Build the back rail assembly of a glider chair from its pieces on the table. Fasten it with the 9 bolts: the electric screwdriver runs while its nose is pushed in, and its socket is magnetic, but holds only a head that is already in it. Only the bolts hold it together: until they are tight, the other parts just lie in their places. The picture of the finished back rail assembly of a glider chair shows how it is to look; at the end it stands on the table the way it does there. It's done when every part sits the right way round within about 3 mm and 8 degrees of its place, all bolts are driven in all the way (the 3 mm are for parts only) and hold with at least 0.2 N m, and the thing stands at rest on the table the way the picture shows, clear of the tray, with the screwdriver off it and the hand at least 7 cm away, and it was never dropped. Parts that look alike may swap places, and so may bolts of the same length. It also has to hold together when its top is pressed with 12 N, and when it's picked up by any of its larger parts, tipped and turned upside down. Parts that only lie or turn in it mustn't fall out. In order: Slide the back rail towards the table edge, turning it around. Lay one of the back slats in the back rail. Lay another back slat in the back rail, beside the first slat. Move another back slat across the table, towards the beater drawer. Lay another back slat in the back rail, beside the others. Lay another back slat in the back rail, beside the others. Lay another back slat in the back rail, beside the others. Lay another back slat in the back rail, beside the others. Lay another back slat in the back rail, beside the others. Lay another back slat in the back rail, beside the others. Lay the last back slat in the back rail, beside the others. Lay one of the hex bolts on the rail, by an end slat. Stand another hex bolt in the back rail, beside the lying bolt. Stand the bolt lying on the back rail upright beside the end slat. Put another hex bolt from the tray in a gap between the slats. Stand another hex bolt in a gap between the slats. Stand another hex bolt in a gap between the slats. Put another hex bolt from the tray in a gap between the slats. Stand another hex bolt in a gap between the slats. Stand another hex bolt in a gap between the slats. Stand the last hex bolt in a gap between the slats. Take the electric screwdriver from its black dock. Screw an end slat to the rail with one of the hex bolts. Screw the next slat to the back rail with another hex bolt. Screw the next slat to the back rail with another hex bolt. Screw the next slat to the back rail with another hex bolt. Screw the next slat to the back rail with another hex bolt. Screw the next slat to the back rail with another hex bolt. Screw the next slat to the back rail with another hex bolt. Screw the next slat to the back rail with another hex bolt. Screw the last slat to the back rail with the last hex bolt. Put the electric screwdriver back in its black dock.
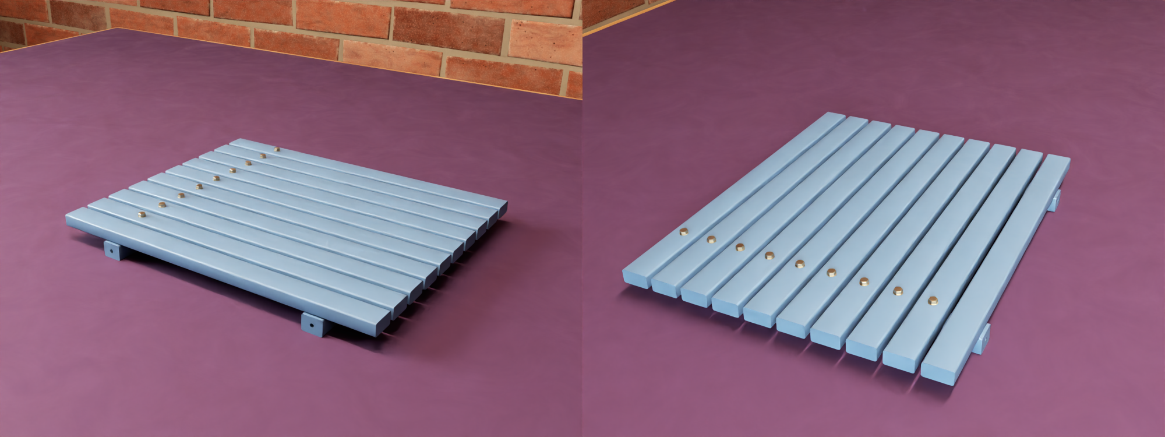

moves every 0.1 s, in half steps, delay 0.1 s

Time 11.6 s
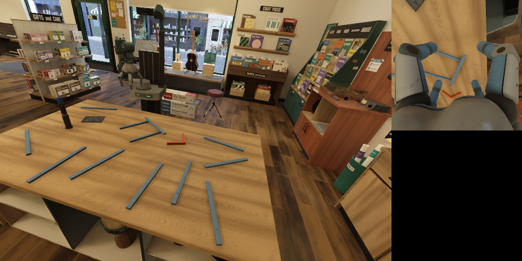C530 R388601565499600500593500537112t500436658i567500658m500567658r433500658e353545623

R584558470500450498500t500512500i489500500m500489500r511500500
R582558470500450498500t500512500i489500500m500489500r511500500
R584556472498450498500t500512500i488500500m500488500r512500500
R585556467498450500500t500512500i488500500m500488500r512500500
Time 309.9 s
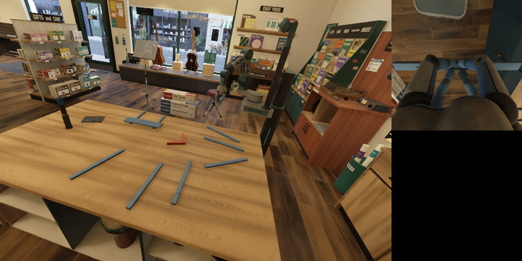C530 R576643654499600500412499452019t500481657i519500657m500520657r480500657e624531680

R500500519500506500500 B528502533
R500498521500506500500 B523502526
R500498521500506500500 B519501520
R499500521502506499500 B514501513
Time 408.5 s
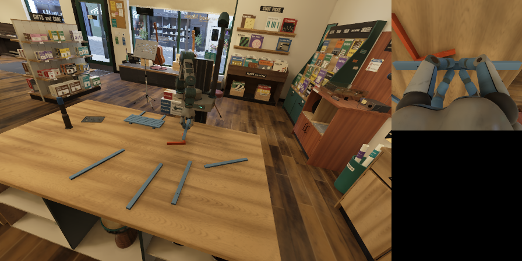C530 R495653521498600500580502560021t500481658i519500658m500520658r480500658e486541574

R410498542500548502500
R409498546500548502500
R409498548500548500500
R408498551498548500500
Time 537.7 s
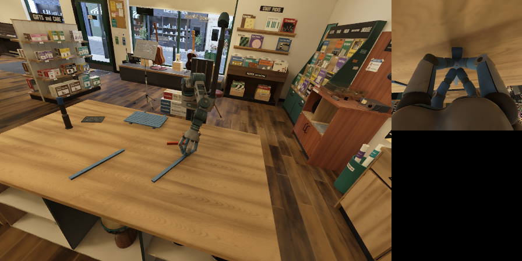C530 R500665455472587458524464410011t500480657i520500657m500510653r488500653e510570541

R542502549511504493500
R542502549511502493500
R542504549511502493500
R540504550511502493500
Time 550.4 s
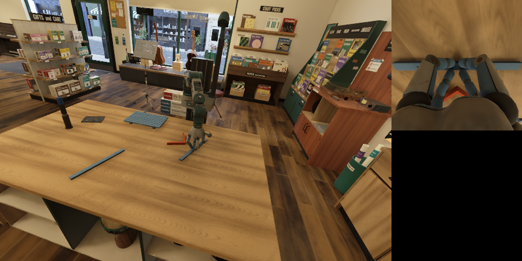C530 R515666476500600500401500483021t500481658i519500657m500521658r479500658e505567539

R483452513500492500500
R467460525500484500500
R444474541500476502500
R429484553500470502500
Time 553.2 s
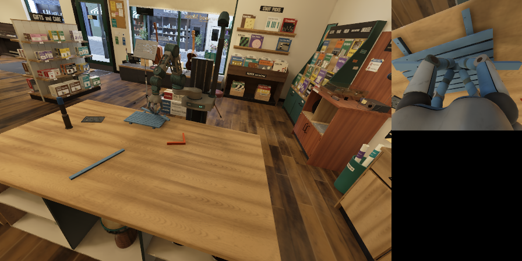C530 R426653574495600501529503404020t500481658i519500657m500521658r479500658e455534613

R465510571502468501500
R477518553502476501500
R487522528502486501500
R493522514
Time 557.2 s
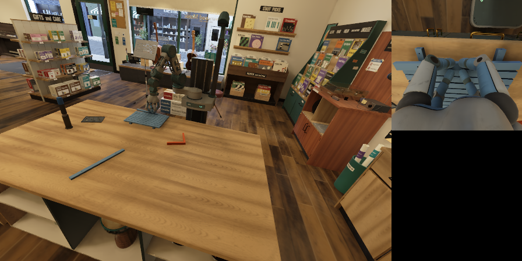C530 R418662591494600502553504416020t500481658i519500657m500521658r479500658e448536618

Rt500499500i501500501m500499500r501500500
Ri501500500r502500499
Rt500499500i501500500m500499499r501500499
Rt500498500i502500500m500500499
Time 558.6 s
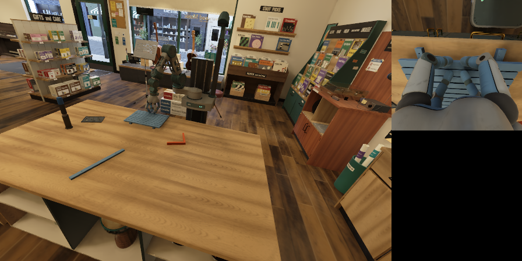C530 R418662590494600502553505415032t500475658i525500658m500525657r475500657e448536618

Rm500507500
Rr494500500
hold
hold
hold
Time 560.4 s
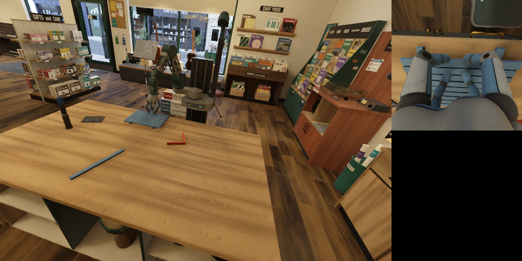C530 R418660590494600502553505415046t500467658i533500658m500532657r467500657e449536619

R491452465499500494500
R490452459498500492500
R489462466498500492500
R492474475
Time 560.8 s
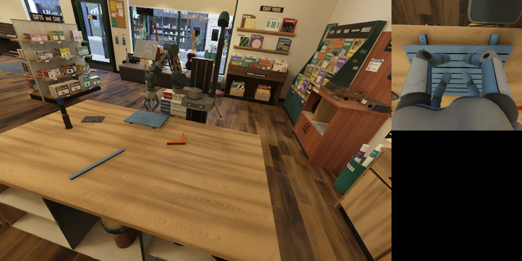C530 R416649582499600500553501415046t500467658i533500658m500532657r467500657e451534620

R497486488500500498500
hold
hold
hold
hold
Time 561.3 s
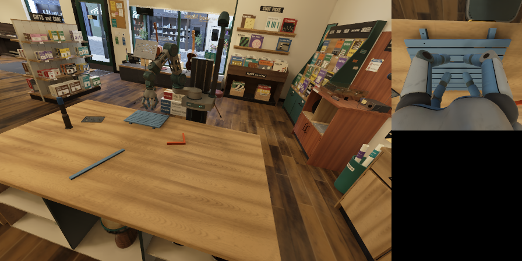C530 R416648580500600500553500415046t500467658i533500658m500532657r467500657e451534620

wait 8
Rt500497500i503500500m500504500r497500500
R507502502t500485500i515500500m500516500r485500500
R516504506501500498500t500474500i527500500m500527500r473500500
R528504513t500468500i535500500m500535500r465500500
R540506519501500498500t500468500i538500500m500538500r462500500
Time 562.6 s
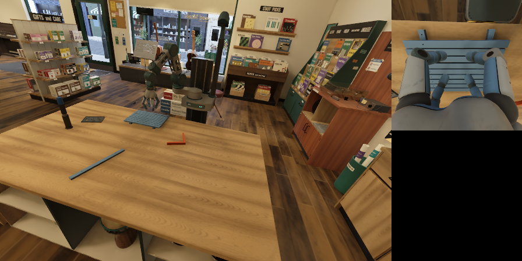C530 R418648581501600500553500415085t500447658i551500658m500551658r449500658e453533621

R552508524503500497500t500466500i536500500m500536500r464500500
R558508524503500495500i524500499
R559508522503500495500t500488499i513500499m500513499r487500499
R560508524503500495500t500496499i504500499m500504499e516496523
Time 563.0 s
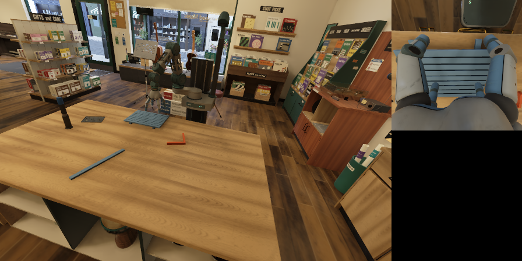C530 R427650586502600502553500415160t500410659i589500659m500589659r411500659e456532623

R560508524503500495500
R558510526502500493500e513500526
R557510522502500493500
R558508524503500495500e515502525
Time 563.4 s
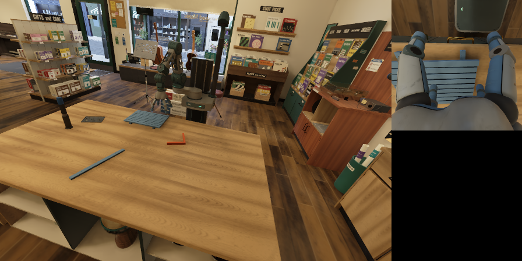C530 R442652591506600504553500415161t500406658i593500658m500593658r406500658e461531629

R555508523503500495500
R554510525503500495500e513504519
R544514520503498495500
R535516516e508508506
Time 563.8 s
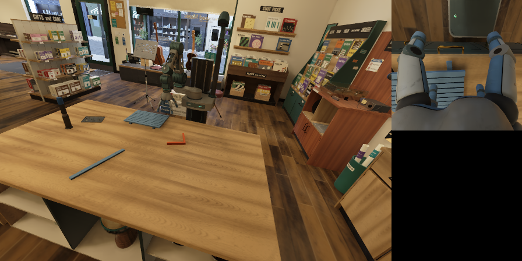C530 R452654596508599506553501415161t500406658i593500658m500593658r406500658e463531633

R522518507
R511518503500500498500
R504516501e498510492
R500512500
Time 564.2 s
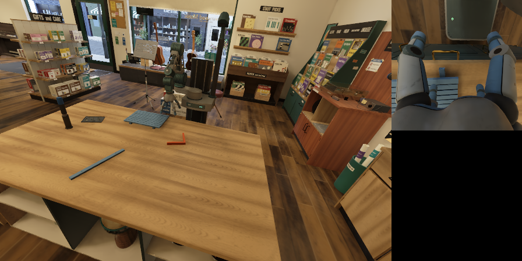C530 R458657598509599506553500415161t500406658i593500658m500593658r406500658e464533632

hold
hold
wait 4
R500502500
R500504500
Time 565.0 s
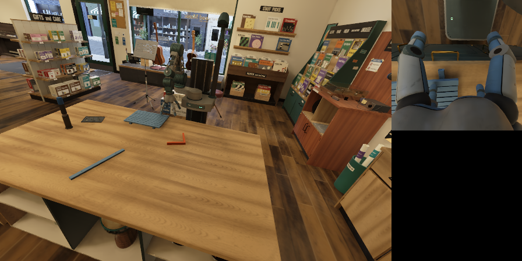C530 R458659598510599506553500415161t500406658i593500658m500593658r406500658e464534632

R500504500
R500506500
R500506500e500508500
R500504500
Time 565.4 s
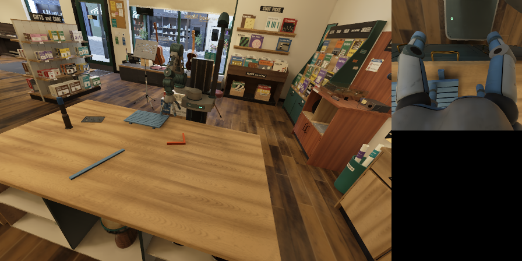C530 R458660598510599506553500415161t500406658i593500658m500593658r406500658e463535631

hold
R498502500e500506502
Rr501500500
hold
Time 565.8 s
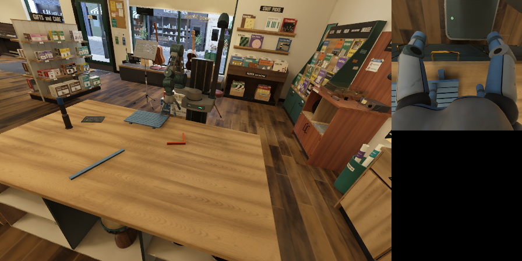C530 R457660598509599506553500416161t500406658i593500658m500593658r406500658e464535632

R498502500e500506500
hold
hold
R498502500
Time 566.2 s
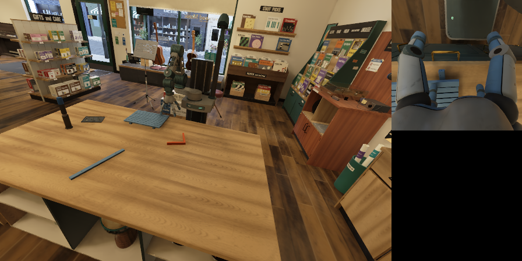C530 R457660598509599506553500416161t500406658i593500658m500593658r407500658e464536632

hold
R500496500r499500500
R500494500
R500490500
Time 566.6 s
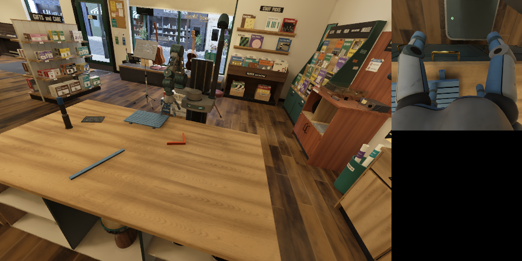C530 R457660598510599506553500415161t500406658i593500658m500593658r407500658e464536633

R500486500
R500484500
R500488500
R500494498
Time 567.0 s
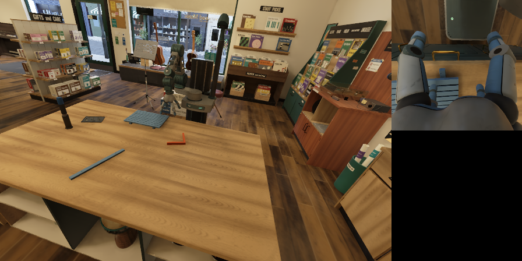C530 R457658598510599506553500415161t500406658i593500658m500593658r406500658e465535635

R500498500
hold
hold
hold
hold
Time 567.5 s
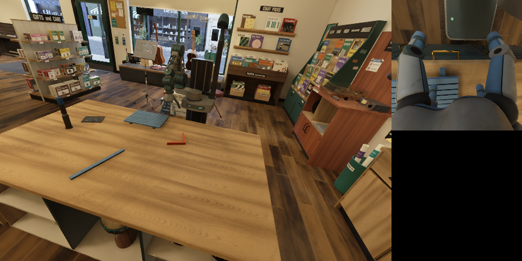C530 R457657598510599506553500415161t500406658i593500658m500593658r406500658e465535636

hold
Rt500501500i499500500m500499500r502500500
R500496500t500512500i489500500m500488500r513500500
R498490500r512500500
R488484495t500510499i490500499m500490499r510500499
R474482488499500502500t500510499i490500499m500490499r510500499
R455482478t500511500i490500500m500489500r511500500
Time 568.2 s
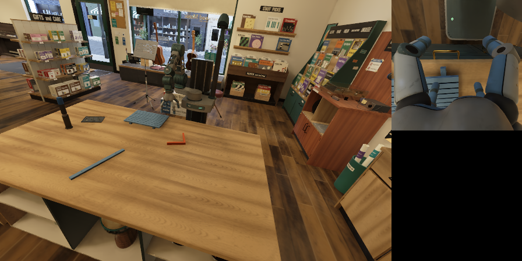C530 R455654598510599506553500415142t500420658i581500658m500581658r419500658e465534637

R437486471497500505500t500512500i489500500m500488500r512500500
R423490466497500505500t500512500i488500500m500488500r512500500
R421490466498500507500t500512500i489500500m500489500r511500500
R421488465496500507500t500512500i489500500m500488500r512500500
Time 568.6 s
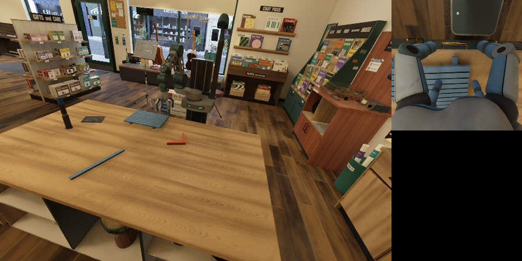C530 R443652592507600505554500416116t500433658i569500658m500568658r432500658e462535634

R421488465496500507500t500512500i489500500m500488500r512500500
R421490465496502507500t500512500i488500500m500488500r512500500
R425490464496502507500t500512500i488500500m500488500r512500500e472518480
R439492470498500507500t500512500i488500500m500488500r512500500
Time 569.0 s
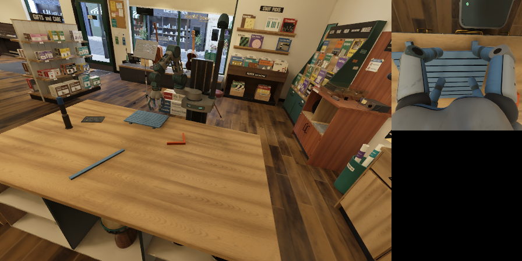C530 R424649584503600502553500415083t500451658i554500658m500553658r447500658e454539628

R456494482497500505500t500512500i488500500m500488500r512500500
R475498490t500511500i487500500m500487500r513500500
Rt500505500i487500500m500489500r511500500
R498500500t500503500i494500500m500494500r506500500
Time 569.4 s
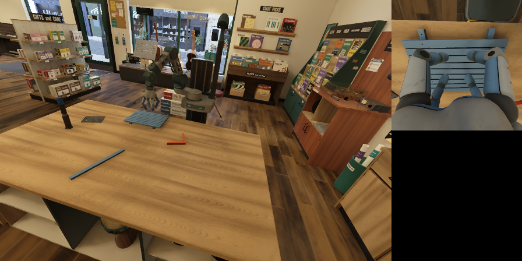C530 R416648580501600500553500415057t500464658i541500658m500540658r460500658e451540626

Ri498500499m500498499r502500499
Rt500505499i495500498m500494498r506500498
Rt500501500i498500500m500499500r502500500
hold
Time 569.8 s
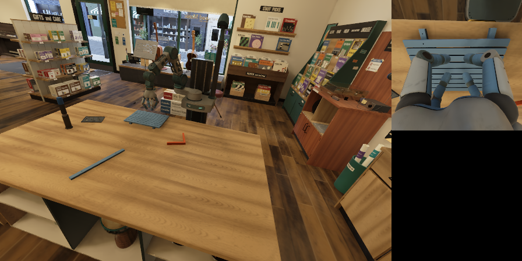C530 R416648580500600500553500415045t500468657i533500657m500532657r468500657e451540626

Ri500500501
Rr499500500
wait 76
R501500496
R499500482497500503500
R496500460493502504500
R491500434489506507500
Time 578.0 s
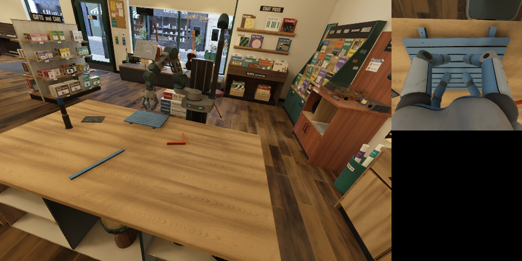C530 R415648578499600498553499415046t500468658i533500658m500532657r467500657e451541624

R488502414487508507500
R490504404484508510500
R489504400482508511500
R490504397482510511500
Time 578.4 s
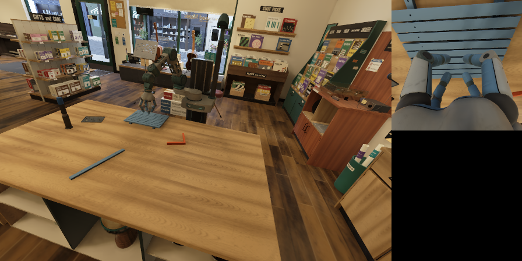C530 R413649559492599489548494413046t500468658i533500658m500533657r467500657e450543614

R490504397482510509500
R488504398482508509500e496526453
R488502398480508509500
R488502398480508509500
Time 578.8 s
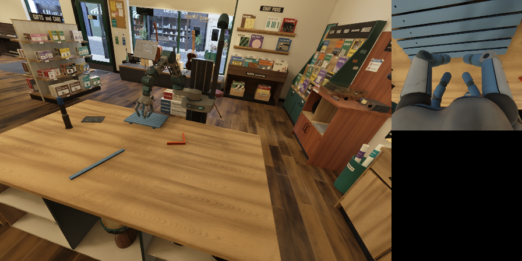C530 R410649537485596477543486411046t500468658i533500658m500533657r467500657e449549603

R488504396480508509500
R489504393480508509500
R490504395480508509500
R490504397480508509500
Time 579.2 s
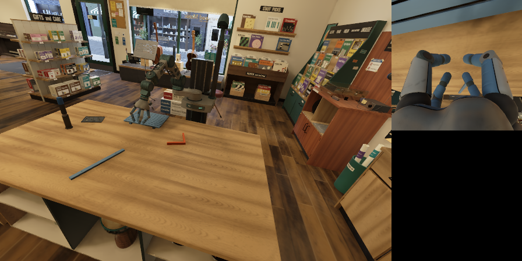C530 R408650514478591465539475411046t500468658i533500658m500533657r467500657e449555591

R488506398480508509500e504542443
R488504396480508509500
R489504393479508507500
R492504395479508507500
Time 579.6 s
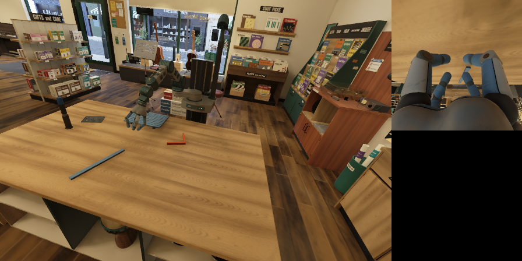C530 R405651494471585456536467413046t500468658i533500658m500533657r467500657e449561581

R491506399479508507500
R491504401481508507500
R492504411483506506500
R493502434485504506500e505544464
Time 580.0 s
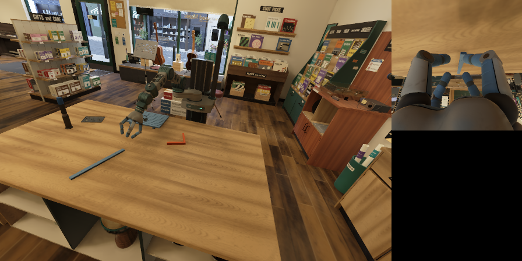C530 R403652472465577447532456416046t500468658i532500658m500533657r467500657e451572567

R492498461
R494496483494502501500
hold
hold
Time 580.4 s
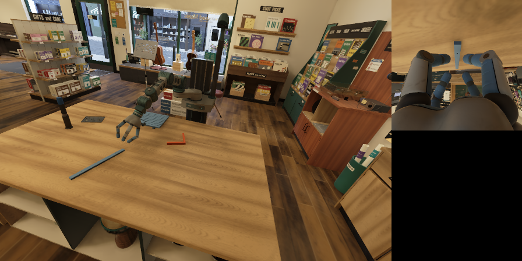C530 R402652462462572442531451419046t500468658i533500658m500533657r467500657e452578561

hold
hold
hold
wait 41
R497504495
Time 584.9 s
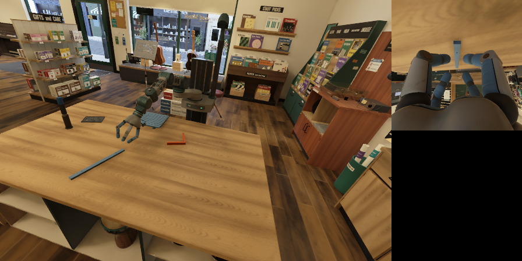C530 R402652462462572442531451419046t500468658i533500658m500533657r467500657e452578561

R492510485502500500500
R485518473
R480524464502500500500
R478530464503500497500
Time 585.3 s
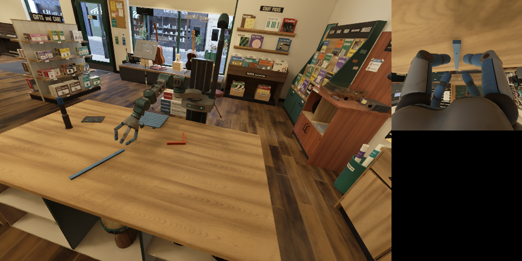C530 R400654458462573443531452418046t500468658i533500658m500533657r467500657e451582558

R481530468
R486528479
R491526488
R495524495
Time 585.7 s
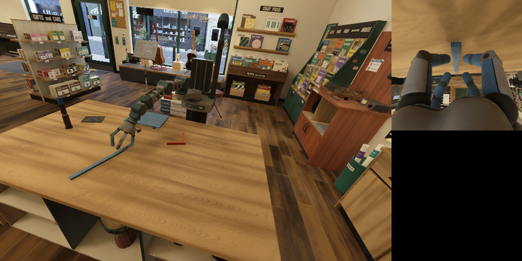C530 R396661452464574444531453417046t500468658i533500658m500533657r467500657e451593551

R498522499
R500516500
R498508500
hold
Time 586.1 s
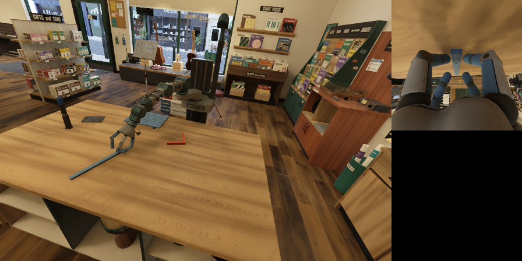C530 R396665451463574444531452418046t500468658i533500658m500533657r467500657e451597550

hold
Rt500507500i492500500m500493500r507500500
Rt500512500i487500500m500488500r511500500
R500500500t500513500i487500500m500488500r512500500
Rt500511500i488500500m500488500r512500500
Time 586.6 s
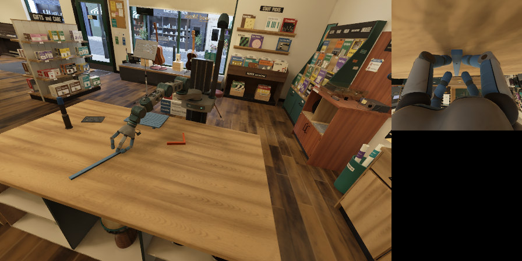C530 R396665452463574444531452418030t500476658i524500658m500525658r475500657e451597550

R500500500502500500500t500506500i493500499m500495500r505500500
Rt500501499i498500499m500495500r505500500
Rt500505498i493500497m500497499r502500499
Rt500508496i489500495m500493496r507500497
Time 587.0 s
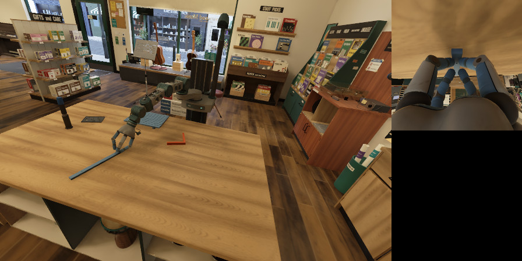C530 R396665452463574444531453417018t500480659i520500659m500517658r482500657e451597550

Rt500511495i484500493m500490494r510500494
Ri484500492m500491495
hold
Rt500511495
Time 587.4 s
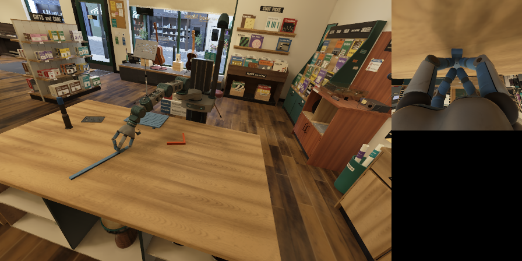C530 R396665452463574444531453417011t500481659i520500659m500510654r489500654e451597550

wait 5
R500504502
R504504507
R507502519
R512500532502498500500
R519500543503498497500e492462533
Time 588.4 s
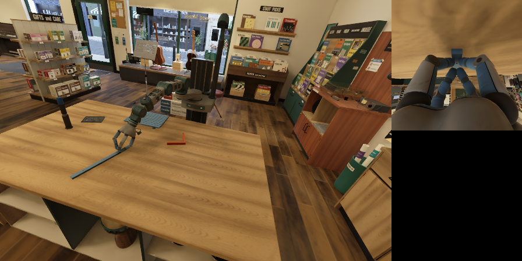C530 R397665455463574444531453417011t500481659i520500659m500510654r489500654e450592553

R526500551507498496500
R529498557511496493500
R529498557513498493500
R529498557513498493500
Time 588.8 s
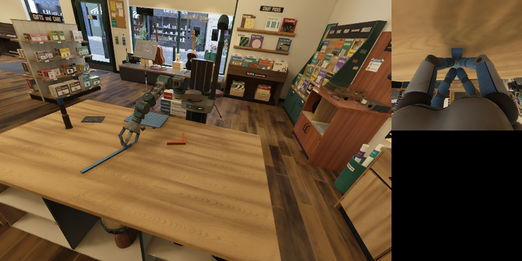C530 R403665467467579448530457415010t500481659i520500659m500510654r489500654e450583560

R535500555512498491500
R537502555514500490500
R538504552514502490500
R540504550515502492500
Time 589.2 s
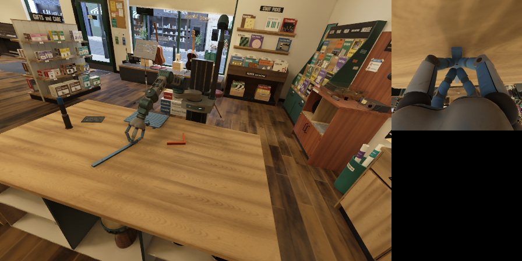C530 R409665477472584454529462412010t500481658i520500659m500510654r489500654e451576565

R540504550515502492500
R540506550514502490500
R540506550514502490500e507480521
R542504551515504492500
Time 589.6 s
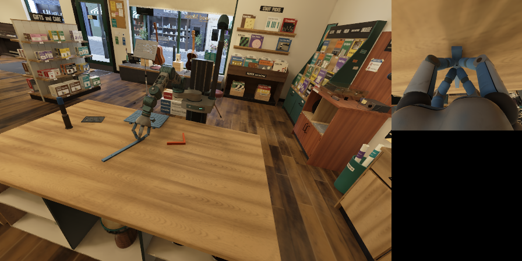C530 R419665489477590464525470408010t500481658i520500659m500510654r489500654e454568570

R542504551513504493500
R546506550509504494500
R548504550507504494500
R549504547505506497500
